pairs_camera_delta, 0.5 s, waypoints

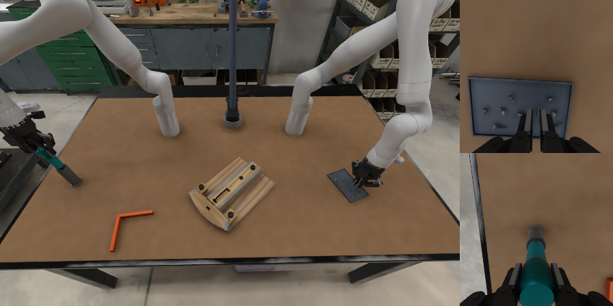R -664 -8 744, 0 65 76, 100 -1 1, 34. L 524 118 845, 0 65 76, 43 69 -59, 8. Camera 772, 0 -65 -76

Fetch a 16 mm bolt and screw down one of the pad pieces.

R: position x=+0 y=+0 z=-1 rotation rx=+0.2 ry=+0.0 rz=-0.1 grip=-34 | L: position x=+0 y=+8 z=+8 grip=+1
